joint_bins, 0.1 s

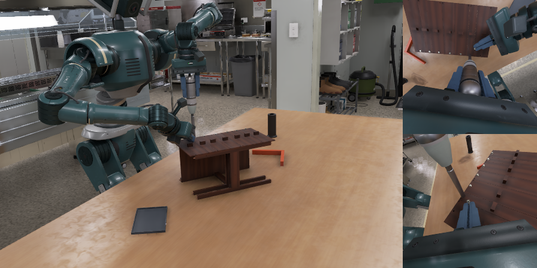R joints 55 63 -73 106 -57 50 -71, 415 -139 170, 1 82 -57, 100 -1 0, 2. L joints 117 -2 -104 83 -61 80 33, 399 -93 318, 1 0 -100, -72 -69 -1, 34. Torso joints 415. Base. Camera 1140 -1267 595, -49 82 -29, 86 50 -5

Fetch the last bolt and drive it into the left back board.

128 128 128 128 128 128 128 0 128 128 128 128 128 128 128 0 128 128 128 128
